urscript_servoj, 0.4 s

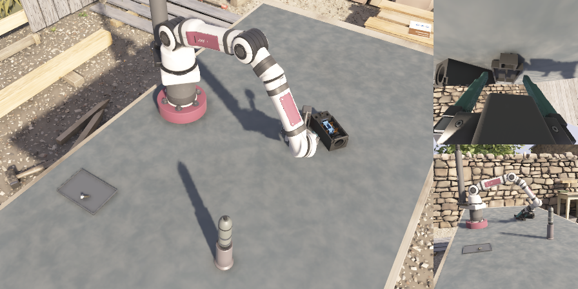R joints 56 68 74 15 97 10, 347 -221 37, 31 75 -58, -89 45 10, 80. Camera -66 -1007 880, 13 67 -73, 98 -18 0
servoj([0.9819, 1.1791, 1.2892, 0.2540, 1.6859, 0.1714])
rq_move(0)

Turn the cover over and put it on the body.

servoj([0.9536, 1.1786, 1.3226, 0.2936, 1.6392, 0.1887])
